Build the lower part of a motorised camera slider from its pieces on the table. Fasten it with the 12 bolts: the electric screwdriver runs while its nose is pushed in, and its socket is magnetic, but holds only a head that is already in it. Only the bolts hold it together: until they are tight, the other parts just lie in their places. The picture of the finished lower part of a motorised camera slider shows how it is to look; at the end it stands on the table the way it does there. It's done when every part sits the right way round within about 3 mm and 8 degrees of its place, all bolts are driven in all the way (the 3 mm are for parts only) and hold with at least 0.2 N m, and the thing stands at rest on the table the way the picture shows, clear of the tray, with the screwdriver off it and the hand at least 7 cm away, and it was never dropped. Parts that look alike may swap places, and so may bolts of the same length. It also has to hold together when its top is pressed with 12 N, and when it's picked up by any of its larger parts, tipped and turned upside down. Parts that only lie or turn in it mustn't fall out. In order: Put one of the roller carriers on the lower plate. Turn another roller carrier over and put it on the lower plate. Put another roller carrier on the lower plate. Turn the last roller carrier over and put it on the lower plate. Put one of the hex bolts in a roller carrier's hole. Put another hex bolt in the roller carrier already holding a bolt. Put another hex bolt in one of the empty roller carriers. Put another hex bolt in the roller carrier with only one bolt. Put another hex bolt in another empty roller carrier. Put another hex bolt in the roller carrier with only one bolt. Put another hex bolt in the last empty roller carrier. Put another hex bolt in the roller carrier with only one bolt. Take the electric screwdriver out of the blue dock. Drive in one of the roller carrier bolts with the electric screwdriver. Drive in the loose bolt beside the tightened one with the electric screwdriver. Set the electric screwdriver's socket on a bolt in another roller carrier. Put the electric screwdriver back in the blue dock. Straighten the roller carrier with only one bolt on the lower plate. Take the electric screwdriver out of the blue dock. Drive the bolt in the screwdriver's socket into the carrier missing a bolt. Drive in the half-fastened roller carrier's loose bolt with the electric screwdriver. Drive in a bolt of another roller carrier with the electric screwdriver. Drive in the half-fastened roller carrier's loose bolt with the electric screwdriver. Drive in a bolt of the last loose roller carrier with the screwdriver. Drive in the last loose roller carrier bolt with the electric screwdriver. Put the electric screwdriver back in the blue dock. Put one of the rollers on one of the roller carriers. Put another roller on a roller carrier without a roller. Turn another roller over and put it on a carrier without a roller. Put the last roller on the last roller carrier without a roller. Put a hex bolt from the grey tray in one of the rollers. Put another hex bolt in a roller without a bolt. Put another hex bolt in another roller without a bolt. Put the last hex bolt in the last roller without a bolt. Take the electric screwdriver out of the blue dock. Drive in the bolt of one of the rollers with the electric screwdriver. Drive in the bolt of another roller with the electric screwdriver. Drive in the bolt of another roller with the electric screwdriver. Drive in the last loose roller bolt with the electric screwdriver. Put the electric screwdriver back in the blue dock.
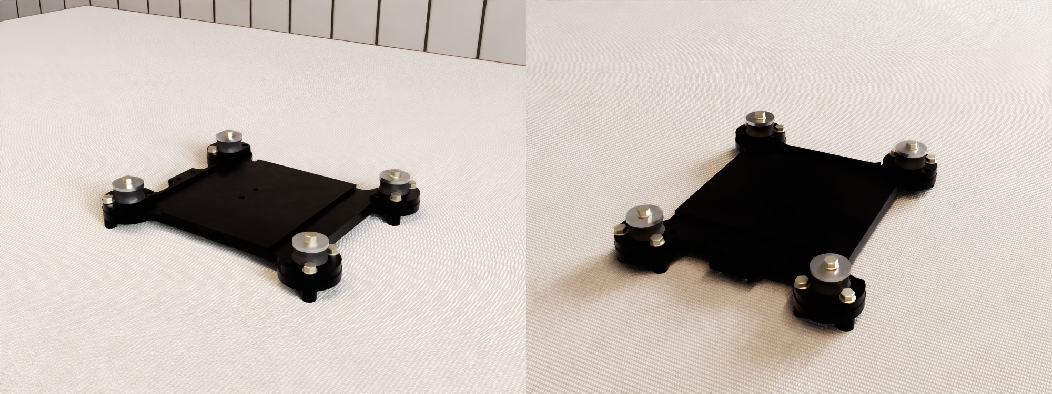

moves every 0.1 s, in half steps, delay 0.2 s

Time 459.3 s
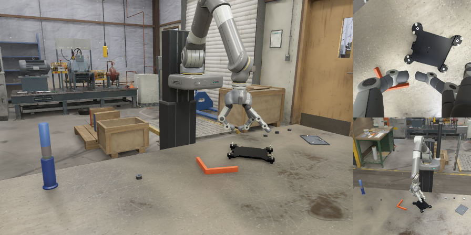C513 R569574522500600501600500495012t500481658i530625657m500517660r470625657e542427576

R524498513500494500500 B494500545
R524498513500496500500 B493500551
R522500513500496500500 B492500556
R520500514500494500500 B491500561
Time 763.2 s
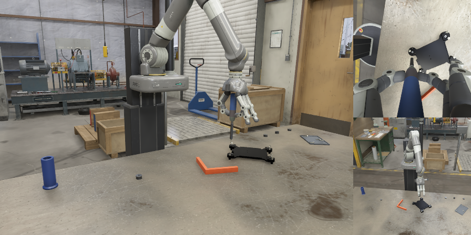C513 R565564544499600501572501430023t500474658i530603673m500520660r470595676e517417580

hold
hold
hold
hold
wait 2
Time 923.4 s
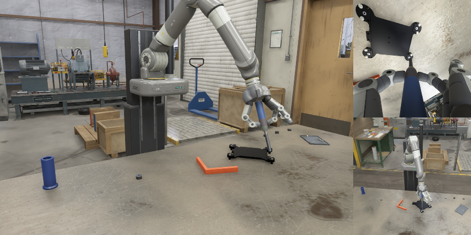C513 R591565514523595478596475490023t500474657i530603674m500520659r470595676e518428569

R414450476504528502500
R413450474504530502500
R413452474504530505500
R414454476504528505500
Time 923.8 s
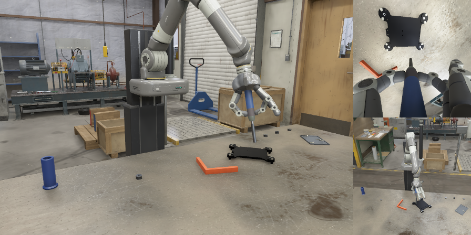C513 R575555510517596477593477471023t500474657i530603674m500520659r470595676e510421571

R411456475504528502500
R407460474504530502500
R406466472504532502500
R406472472504532502500
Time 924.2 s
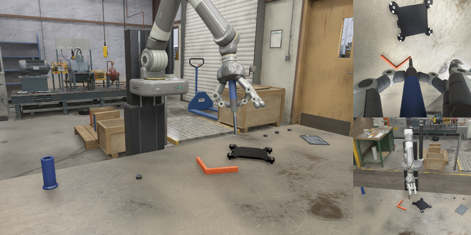C513 R552544503510597477583479448023t500474657i530603674m500520659r470595676e497414578

R407478474504530502500
R404482473504530502500
R406484472504532502500
R406490472504532502500
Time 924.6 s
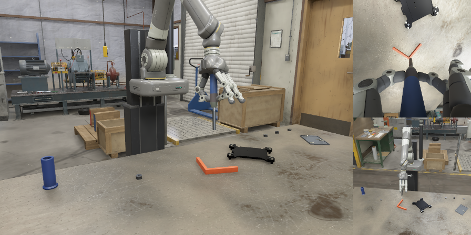C513 R531539497504598478568481429023t500474657i530603674m500520659r470595676e489411581

R402496470504532502500
R402498470504532502500
R403498472504532502500
R403498472504532499500
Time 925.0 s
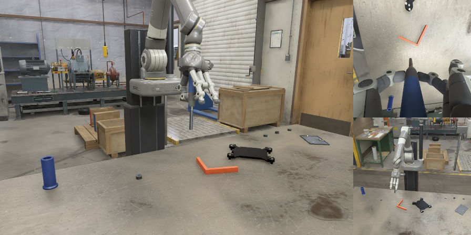C513 R512538492499598481551484416023t500474657i530603674m500520659r470595676e486410580

R405498471504532499500
R406500472503530500500
R406500472503530500500
R404498473502532499500
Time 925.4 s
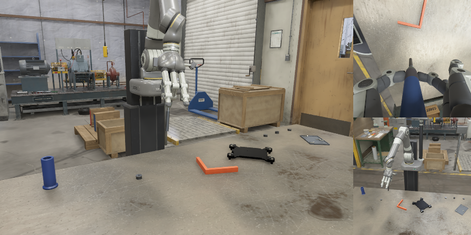C513 R490538486496599485529487405022t500474657i530603674m500520659r470595676e483411576

R401500473502532499500
R402498470503532497500
R403498472503532497500
R402500470502532499500
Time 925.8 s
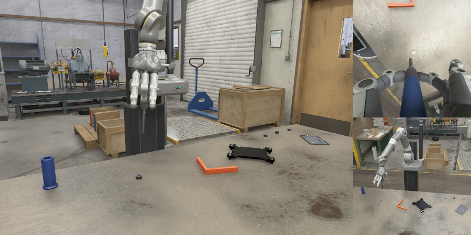C513 R468538480494599488504489401022t500474657i530603674m500520659r470595676e479413570

R402502470502532499500
R402504470502532499500
R403504472502530499500
R401504473500530497500
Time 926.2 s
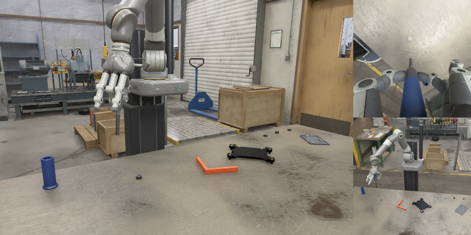C513 R443539473493599493476491403022t500474657i530603674m500520659r470595676e474419559

R404504473500532497500
R401506473500532497500
R403508472500532497500
R403510472500532497500
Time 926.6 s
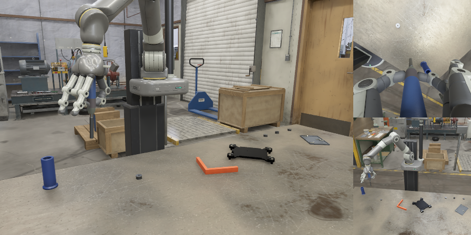C513 R421540467494600496453493412022t500474657i530603674m500520659r470595676e466426548

R403510472500530497500
R406510472499530496500
R414508476497528497500
R429508481499524498500
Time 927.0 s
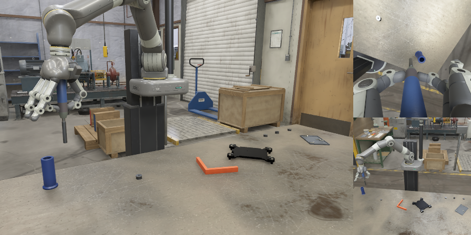C513 R400543460497600498433496426022t500474657i530603674m500520659r470595676e455438537

R456504488499516498500
R476500494498508501500
hold
R500498500
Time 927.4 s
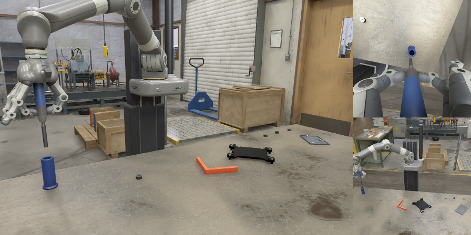C513 R388545457497600498424497435022t500474657i530603674m500520659r470595676e448445533

hold
hold
hold
hold
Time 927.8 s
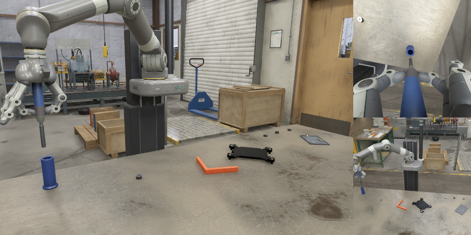C513 R388545457497600498424496435022t500474657i530603674m500520659r470595676e449445533

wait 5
R501498502500500497500
hold
R498498501500500500500
hold
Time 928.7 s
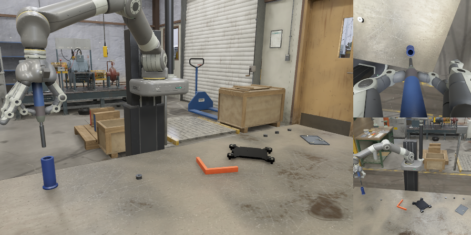C513 R388545457498600498424497435022t500474657i530603674m500520659r470595676e448445533

hold
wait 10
R505504496
R509510489
R516516484499500498500
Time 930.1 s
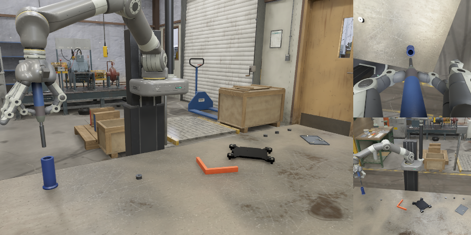C513 R388545457498600498424497435022t500474657i530603674m500520659r470595676e448445533

R517520483
R511528488
R506538492
R503544497
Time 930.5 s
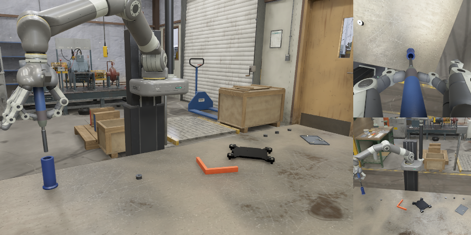C513 R391549454498600497424497435022t500474657i530603674m500520659r470595676e449449531

R502546499
R501548502
R500548500
R500548500
